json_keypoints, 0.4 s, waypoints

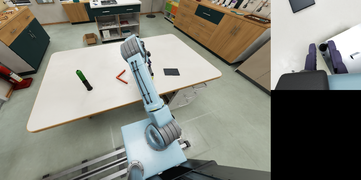R 616 -167 886, -30 -55 -78, -89 46 2, 24. Base. Camera 9 164 1407, 55 -17 -81, -30 -95 0
{"arm": {"points": [652.1, -101.1, 980.4, 635.8, -176.6, 886.0, 597.0, -156.7, 886.9]}, "base": [0.0, 0.0, 0.000]}

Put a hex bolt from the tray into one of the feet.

{"arm": {"points": [633.4, -197.8, 1002.1, 616.6, -255.0, 896.3, 585.8, -235.3, 896.9]}}
